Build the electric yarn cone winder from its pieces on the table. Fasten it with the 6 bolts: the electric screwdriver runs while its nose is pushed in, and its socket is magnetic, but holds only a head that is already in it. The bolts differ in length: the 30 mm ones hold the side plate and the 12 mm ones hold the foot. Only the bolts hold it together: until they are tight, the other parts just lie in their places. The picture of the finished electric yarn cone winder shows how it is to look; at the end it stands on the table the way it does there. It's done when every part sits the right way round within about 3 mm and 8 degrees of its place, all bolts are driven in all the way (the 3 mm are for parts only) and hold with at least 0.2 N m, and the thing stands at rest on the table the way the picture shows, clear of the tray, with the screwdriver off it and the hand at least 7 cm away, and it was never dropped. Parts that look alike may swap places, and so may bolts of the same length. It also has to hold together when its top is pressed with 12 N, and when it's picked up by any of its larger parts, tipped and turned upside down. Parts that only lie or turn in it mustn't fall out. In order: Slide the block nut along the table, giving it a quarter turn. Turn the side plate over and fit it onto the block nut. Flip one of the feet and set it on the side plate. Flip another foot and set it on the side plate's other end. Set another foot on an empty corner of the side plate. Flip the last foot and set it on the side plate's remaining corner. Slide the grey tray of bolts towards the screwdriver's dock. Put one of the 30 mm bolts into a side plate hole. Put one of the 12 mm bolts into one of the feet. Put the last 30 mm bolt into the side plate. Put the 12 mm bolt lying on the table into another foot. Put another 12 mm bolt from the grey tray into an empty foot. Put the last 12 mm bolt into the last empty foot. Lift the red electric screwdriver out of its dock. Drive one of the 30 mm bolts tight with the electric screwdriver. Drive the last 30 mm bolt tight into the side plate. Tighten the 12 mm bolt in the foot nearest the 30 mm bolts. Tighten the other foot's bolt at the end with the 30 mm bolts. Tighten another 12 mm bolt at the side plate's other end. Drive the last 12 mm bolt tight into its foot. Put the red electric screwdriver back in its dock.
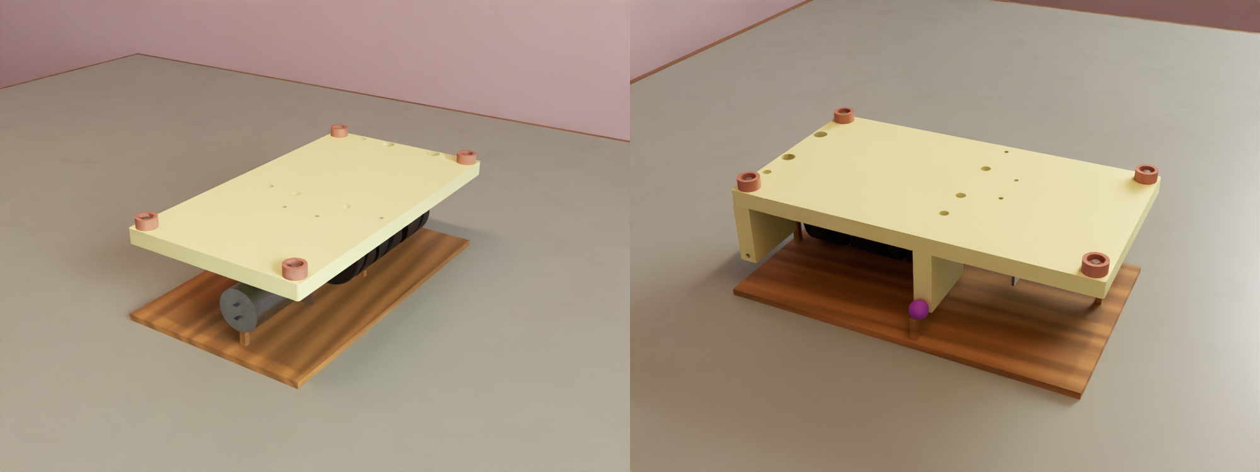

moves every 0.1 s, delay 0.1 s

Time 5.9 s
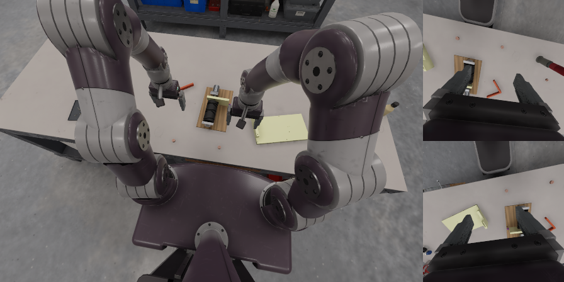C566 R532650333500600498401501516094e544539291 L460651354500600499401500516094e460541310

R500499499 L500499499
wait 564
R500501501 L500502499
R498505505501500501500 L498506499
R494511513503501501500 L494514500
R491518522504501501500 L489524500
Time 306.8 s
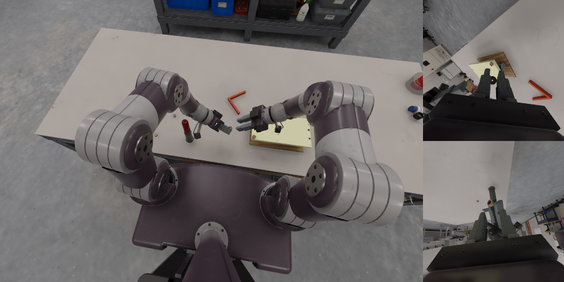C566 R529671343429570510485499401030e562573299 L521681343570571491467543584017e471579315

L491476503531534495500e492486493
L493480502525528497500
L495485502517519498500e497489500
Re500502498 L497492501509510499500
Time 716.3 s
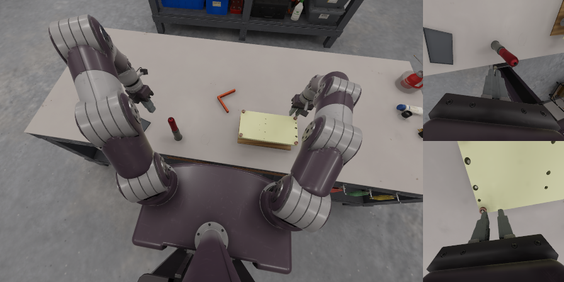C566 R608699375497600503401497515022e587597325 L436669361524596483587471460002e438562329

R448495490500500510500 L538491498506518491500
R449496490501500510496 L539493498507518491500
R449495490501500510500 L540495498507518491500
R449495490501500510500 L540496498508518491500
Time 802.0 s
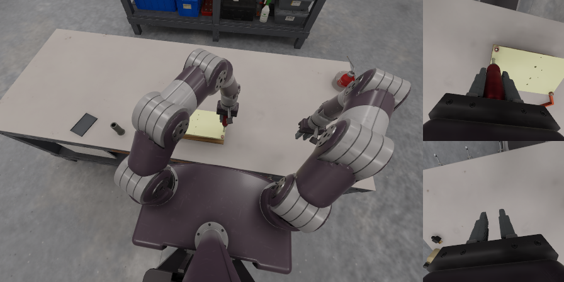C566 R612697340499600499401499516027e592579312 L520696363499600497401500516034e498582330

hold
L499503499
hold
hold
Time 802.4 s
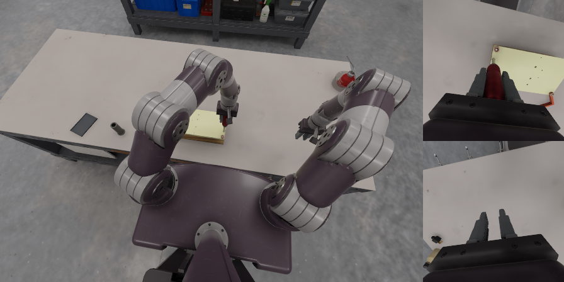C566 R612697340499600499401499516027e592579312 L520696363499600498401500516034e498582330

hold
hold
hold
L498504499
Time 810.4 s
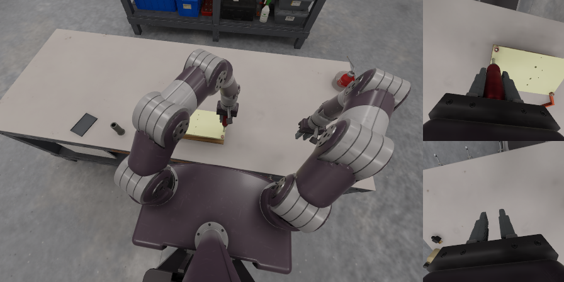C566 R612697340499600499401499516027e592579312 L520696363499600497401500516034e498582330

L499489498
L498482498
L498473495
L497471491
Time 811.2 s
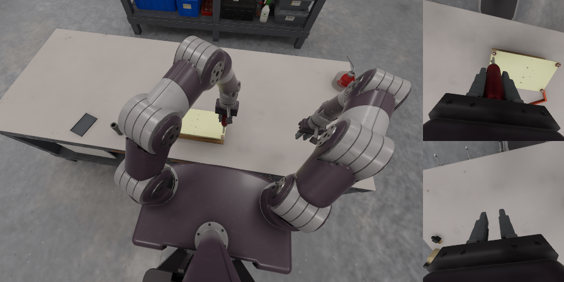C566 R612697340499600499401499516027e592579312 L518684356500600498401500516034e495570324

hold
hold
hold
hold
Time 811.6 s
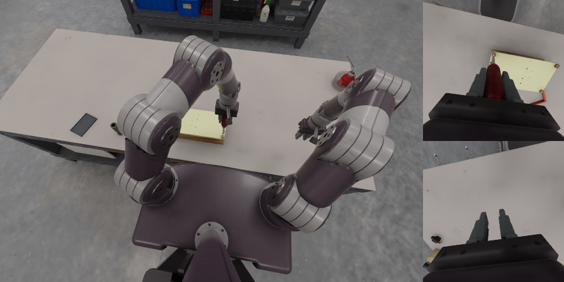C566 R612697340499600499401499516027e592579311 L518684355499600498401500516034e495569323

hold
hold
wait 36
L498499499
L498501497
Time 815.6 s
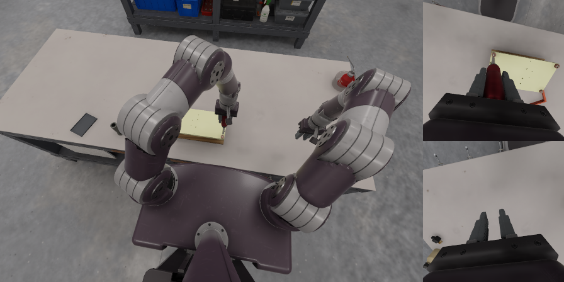C566 R612697340499600499401499516027e592579311 L518684355499600498401500516034e495569323

L498504495
L498506495
L498507495
L499505496
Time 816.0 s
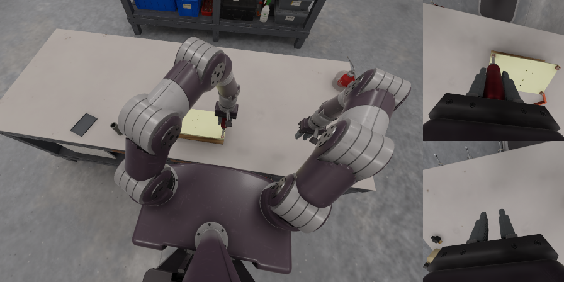C566 R612697340499600499401499516027e592579312 L517686354499600498401500516034e495570323

L499503497
L499502499
L499502499
hold
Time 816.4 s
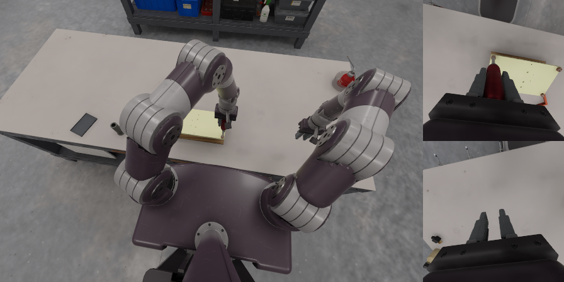C566 R612697340499600499401499516027e592579312 L517689353499600498401500516034e496572324

hold
hold
hold
hold
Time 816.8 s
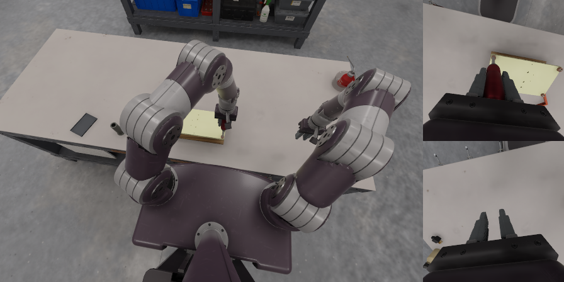C566 R612697340499600499401499516027e592579312 L517689353499600498401500516034e496572323

hold
hold
L499500499
L499501499
L498502499
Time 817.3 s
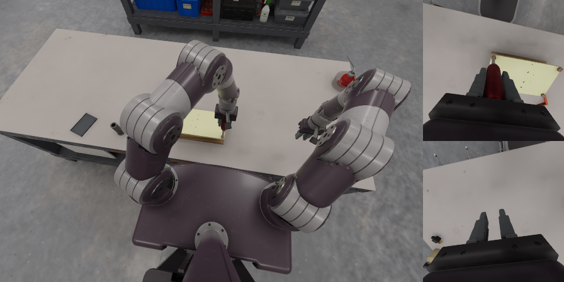C566 R612697340499600499401499516027e592579312 L517689353499600498401500516034e496572324

hold
L499501499
hold
L499501500
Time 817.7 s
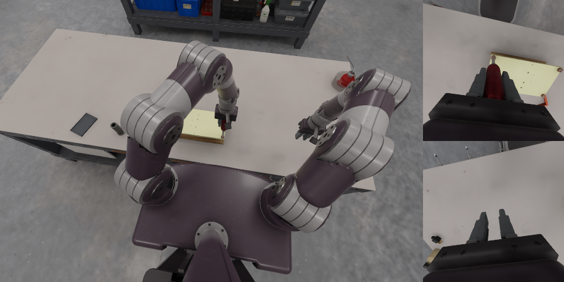C566 R612697340499600499401499516027e592579312 L517689353499600498401500516034e496573324

hold
L498502499
hold
hold
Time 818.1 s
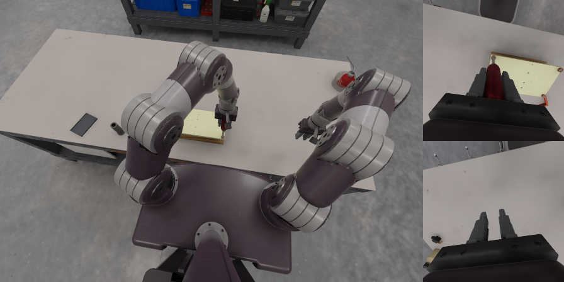C566 R612697340499600499401499516027e592579312 L517690353500600497401500516034e496573324

L499501500
hold
hold
L498502498
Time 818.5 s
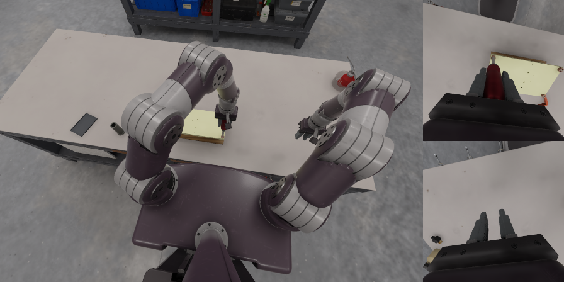C566 R612697340499600499401499516027e592579312 L517690353499600498401500516034e496573324

hold
hold
L499501499
hold
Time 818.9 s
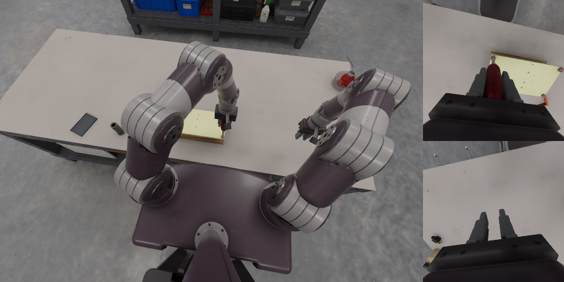C566 R612697340499600499401499516027e592579312 L517690353499600498401500516034e496573324

hold
L498502499
hold
hold
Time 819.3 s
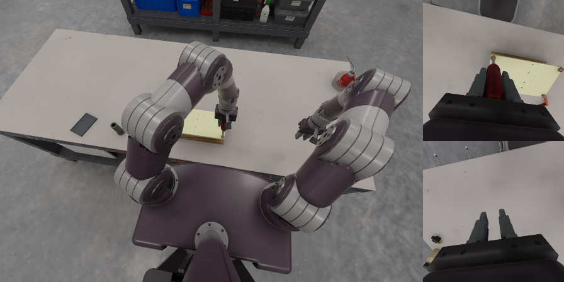C566 R612697340499600499401499516027e592579312 L517690353499600498401500516034e496573324

hold
hold
L499502499
hold
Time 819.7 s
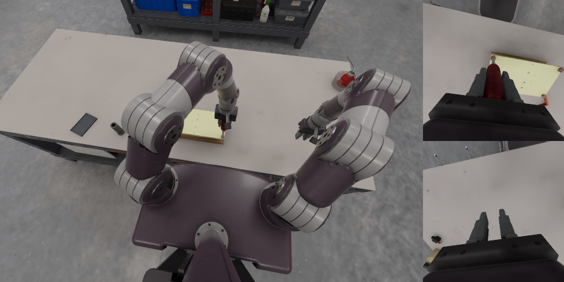C566 R612697340499600499401499516027e592579312 L517690353499600498401500516034e496573324

hold
hold
hold
hold
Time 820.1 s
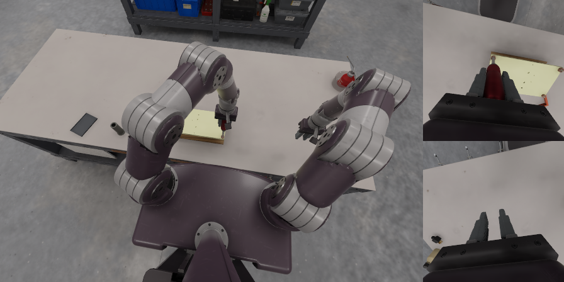C566 R612697340499600499401499516027e592579312 L518690353499600498401500516034e497574325

hold
hold
hold
hold
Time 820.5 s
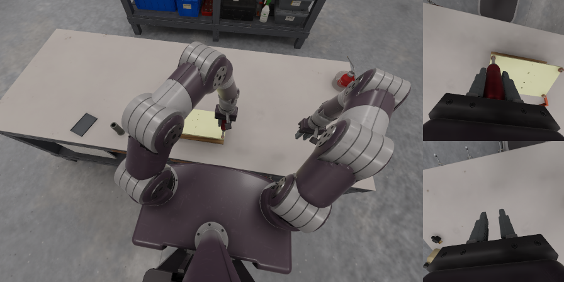C566 R612697340499600499401499516027e592579312 L517690353499600498401500516034e497574325

L498502499
hold
hold
L499502498
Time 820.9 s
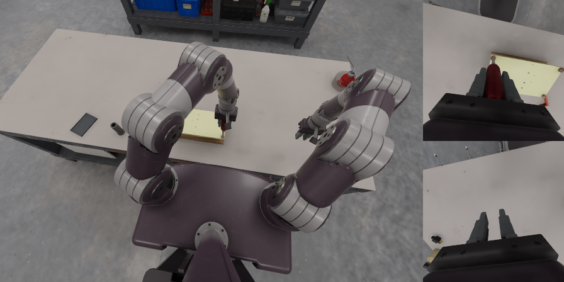C566 R612697340499600499401499516027e592579312 L517690353499600497401500516034e497574325

hold
hold
L498502499
hold
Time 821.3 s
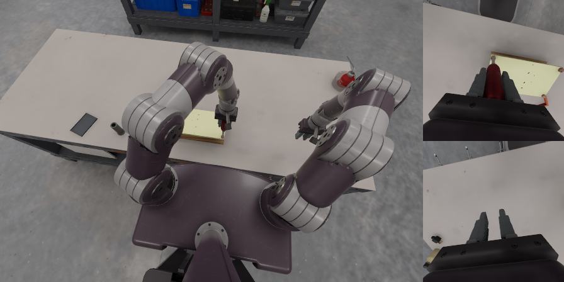C566 R612697340499600499401499516027e592579312 L517691353499600498401500516034e497574325

hold
hold
L499502499
hold
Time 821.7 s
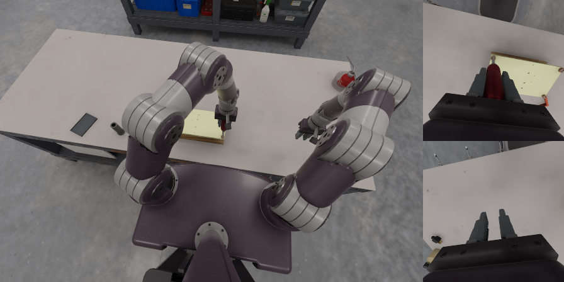C566 R612697340499600499401499516027e592579312 L517691353499600498401500516034e497574325

hold
L498502499
hold
hold
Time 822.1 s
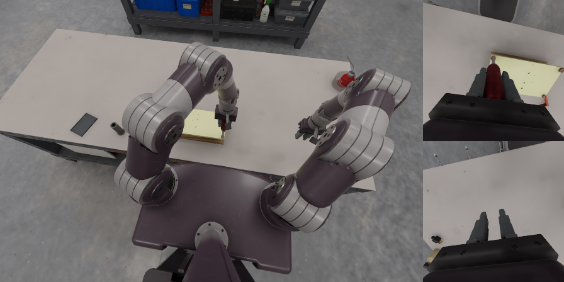C566 R612697340499600499401499516027e592579312 L517691353499600497401500516034e497574325

L499502498
hold
hold
L498502499
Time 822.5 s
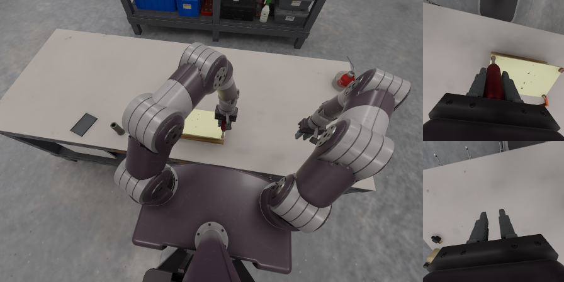C566 R612697340499600499401499516027e592579312 L517691353499600498401499516034e497574325

hold
hold
hold
hold
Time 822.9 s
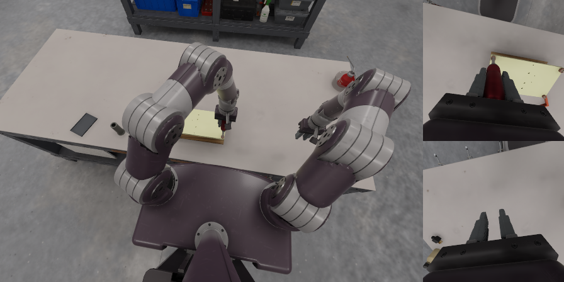C566 R612697340499600499401499516027e592579312 L517691353499600498401500516034e497574325

L499503499
hold
hold
L498503499
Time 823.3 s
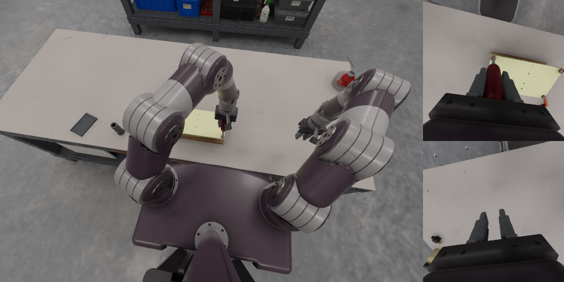C566 R612697340499600499401499516027e592579312 L517691354499600498401499515034e497574325

hold
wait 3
L499503499
hold
hold
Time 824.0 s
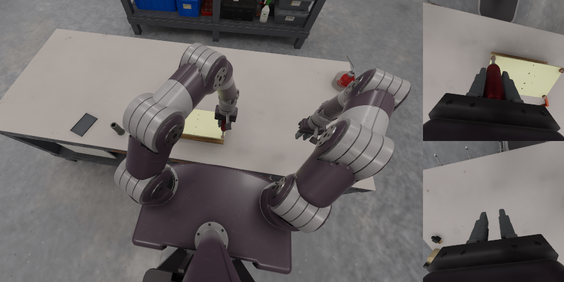C566 R612697340499600499401499516027e592579312 L518692354499600498401500516034e497575325

hold
hold
L498503499
hold
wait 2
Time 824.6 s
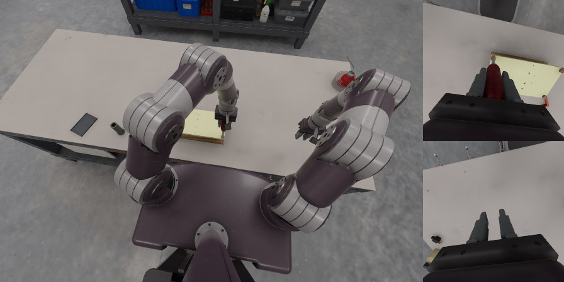C566 R612697340499600499401499516027e592579312 L517692354499600498401500516034e497575325

hold
hold
hold
hold
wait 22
